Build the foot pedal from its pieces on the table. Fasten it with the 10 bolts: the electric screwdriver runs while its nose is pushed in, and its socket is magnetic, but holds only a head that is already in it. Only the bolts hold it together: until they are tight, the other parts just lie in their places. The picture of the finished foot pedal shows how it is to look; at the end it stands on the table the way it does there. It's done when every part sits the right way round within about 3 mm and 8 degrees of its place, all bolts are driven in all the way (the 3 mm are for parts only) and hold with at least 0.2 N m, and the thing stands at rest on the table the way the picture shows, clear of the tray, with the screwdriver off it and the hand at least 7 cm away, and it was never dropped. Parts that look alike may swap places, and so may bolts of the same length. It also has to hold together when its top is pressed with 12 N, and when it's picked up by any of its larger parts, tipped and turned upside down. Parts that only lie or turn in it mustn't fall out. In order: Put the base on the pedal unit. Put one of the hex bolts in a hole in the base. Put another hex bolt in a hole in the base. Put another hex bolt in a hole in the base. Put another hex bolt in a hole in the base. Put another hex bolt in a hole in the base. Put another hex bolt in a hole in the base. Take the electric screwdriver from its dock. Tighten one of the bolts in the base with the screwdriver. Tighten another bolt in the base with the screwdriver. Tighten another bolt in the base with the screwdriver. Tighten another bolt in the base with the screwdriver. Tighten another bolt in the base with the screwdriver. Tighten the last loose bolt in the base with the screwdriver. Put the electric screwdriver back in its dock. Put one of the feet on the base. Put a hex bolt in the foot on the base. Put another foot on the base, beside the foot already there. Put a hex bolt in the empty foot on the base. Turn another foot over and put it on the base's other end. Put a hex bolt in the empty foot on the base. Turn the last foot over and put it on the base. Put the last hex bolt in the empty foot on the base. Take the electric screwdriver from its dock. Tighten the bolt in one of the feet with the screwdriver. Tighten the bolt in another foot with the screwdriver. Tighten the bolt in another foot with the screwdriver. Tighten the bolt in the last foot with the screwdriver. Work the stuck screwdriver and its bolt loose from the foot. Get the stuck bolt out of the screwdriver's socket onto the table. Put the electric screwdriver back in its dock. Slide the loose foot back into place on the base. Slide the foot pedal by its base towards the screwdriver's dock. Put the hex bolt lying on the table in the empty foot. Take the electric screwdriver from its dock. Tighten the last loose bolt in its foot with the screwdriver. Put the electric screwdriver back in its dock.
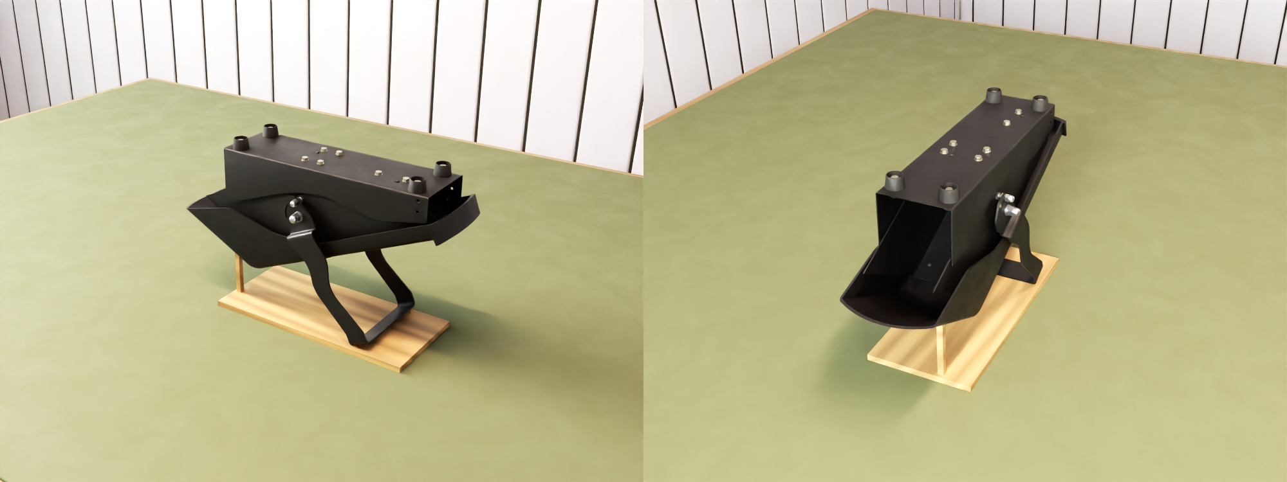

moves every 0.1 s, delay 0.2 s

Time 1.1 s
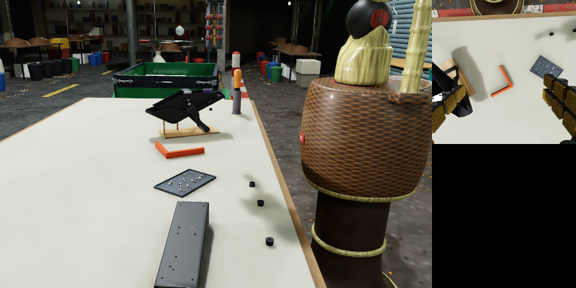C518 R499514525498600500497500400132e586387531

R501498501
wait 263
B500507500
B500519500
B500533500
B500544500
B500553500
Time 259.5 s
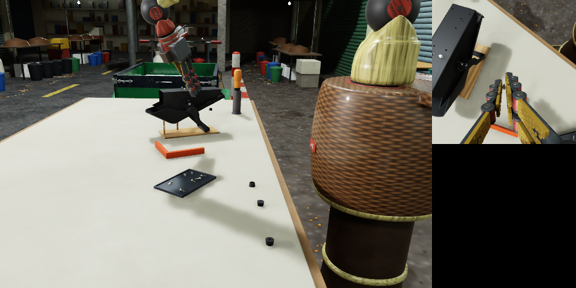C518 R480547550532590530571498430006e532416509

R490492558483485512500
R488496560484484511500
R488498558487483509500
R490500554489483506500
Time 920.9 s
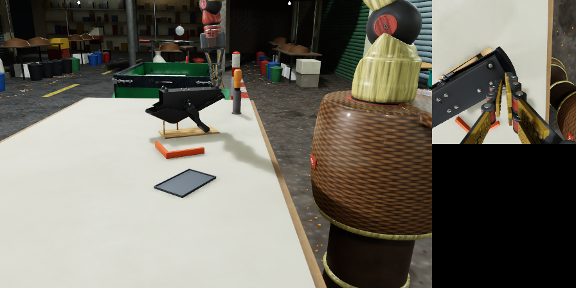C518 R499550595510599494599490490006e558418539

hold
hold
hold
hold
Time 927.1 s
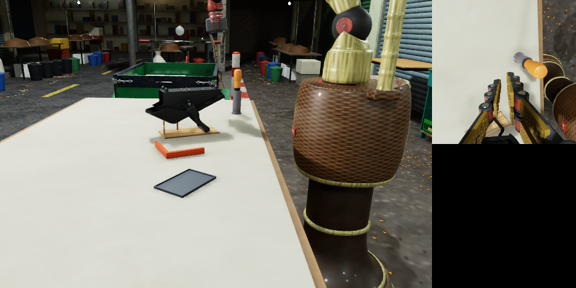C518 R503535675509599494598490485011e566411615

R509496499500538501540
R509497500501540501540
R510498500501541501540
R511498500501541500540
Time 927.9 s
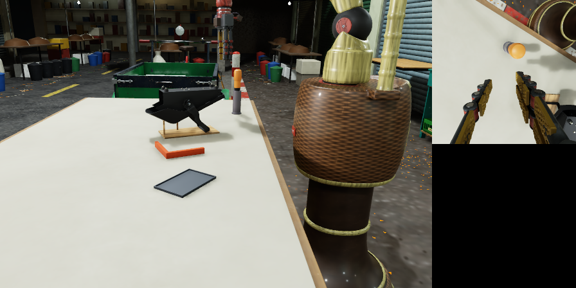C518 R510531676500600492543493410050e573407613

R514498501501541500500
R514498501501541499500
R514499501501541499500
R514499500501541499500
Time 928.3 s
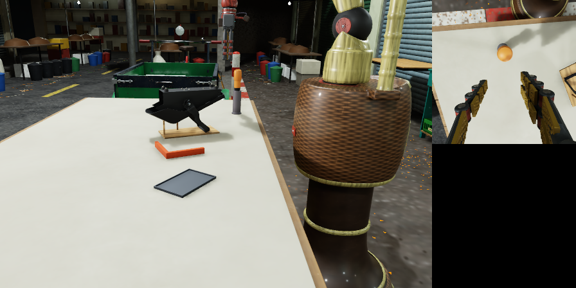C518 R516531677496600496486496401062e577405612

R515499500501541499500
R515500500501540498500
R514502499501536498500
R512503499500531499500
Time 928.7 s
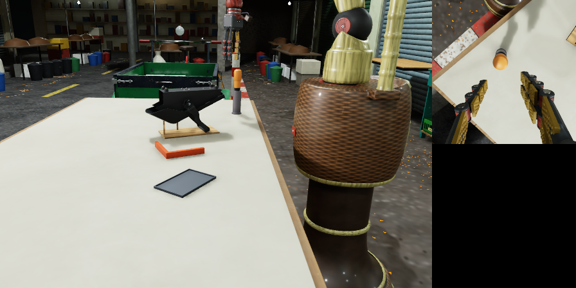C518 R522532677496600500435497424062e580403610

R509504499500522499500
R505504499500513500500
R502503499
R501500499500502500500
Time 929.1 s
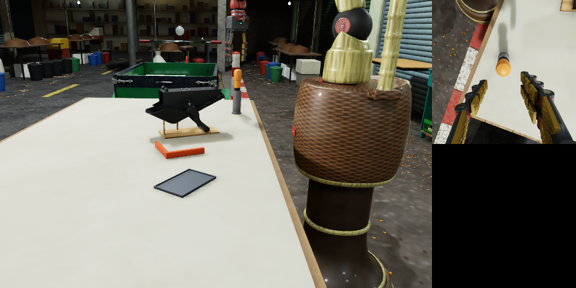C518 R527533676498600502409499459062e581403610

hold
hold
hold
hold
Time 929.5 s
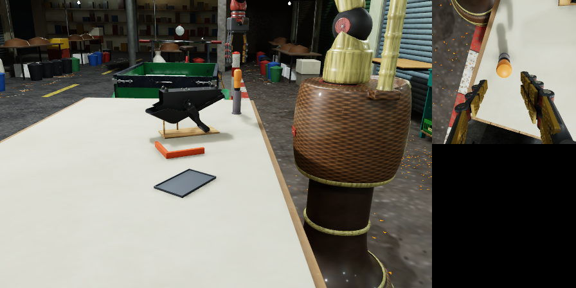C518 R528535676499600502407499463062e581404611

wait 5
R502500497
R503505494
R504510490
R504510490
R504510492500500500488
R503512496
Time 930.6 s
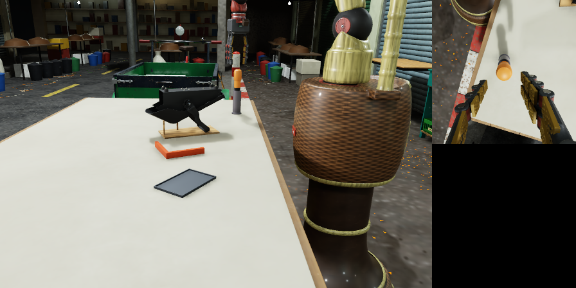C518 R528537674499600502407499463062e581404610

R502519498
R501526499
R501529499
R501527498
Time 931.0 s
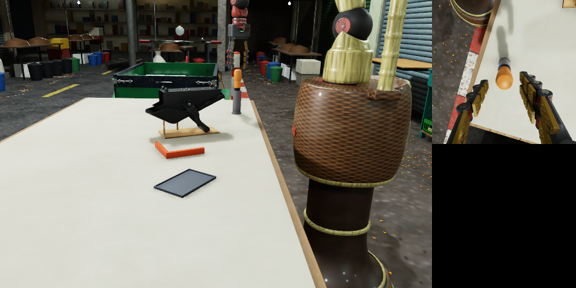C518 R529543672499600501407500463055e579405612

R501519499
R502509498
hold
hold
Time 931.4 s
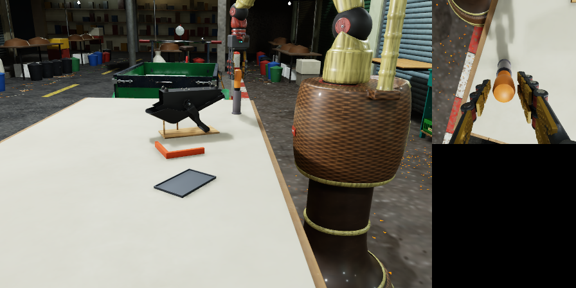C518 R529554672499600501407500463050e576410616

R501498499501500500470
hold
hold
hold
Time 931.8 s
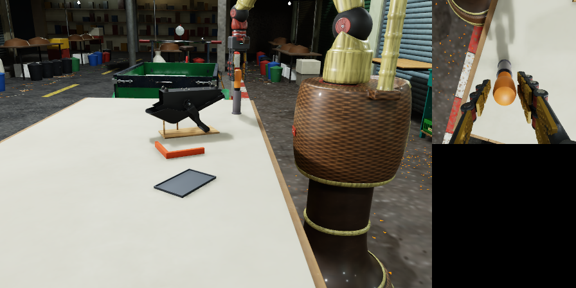C518 R529555672499600502407500463050e575410616

hold
hold
hold
hold
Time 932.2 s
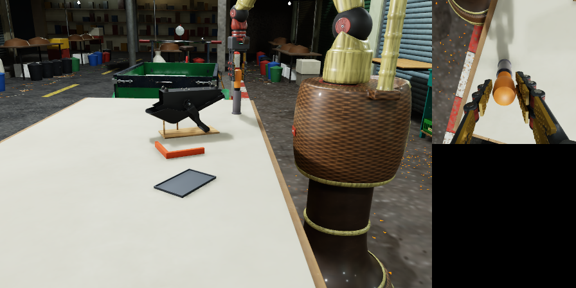C518 R529555672499600502407500463040e575410616

hold
hold
hold
hold
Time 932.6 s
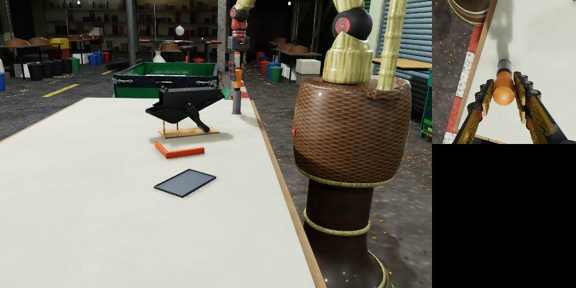C518 R529555672499600502407500463036e575410616

hold
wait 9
R501493499
R501487499
R501475499
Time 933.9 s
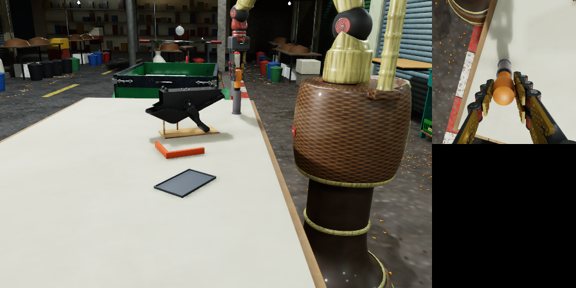C518 R529555672499600502407500463036e575410616

R501464499
R501453499
R501448499
R500457499
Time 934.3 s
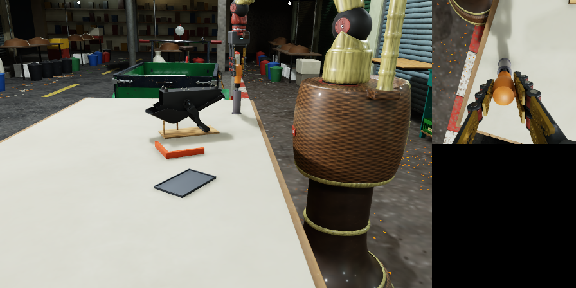C518 R529547672499600502407500463036e578407613

R499471497
R496479491
R491476483
R486472470
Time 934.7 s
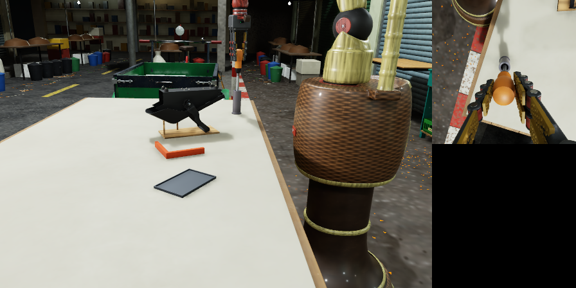C518 R529531672499600502407500463036e583401607

R482470458499499501500
R480471453
R478472452
R476475451
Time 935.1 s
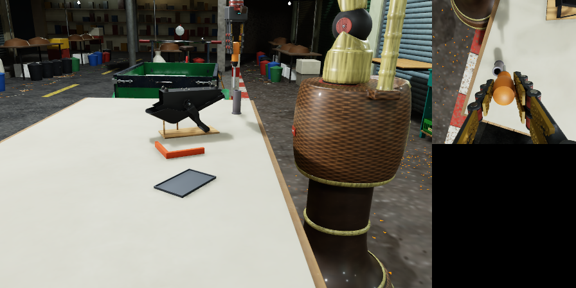C518 R524522662499600503407500463036e586397598

R474477450500500501500
R474479448
R474481446
R475483445
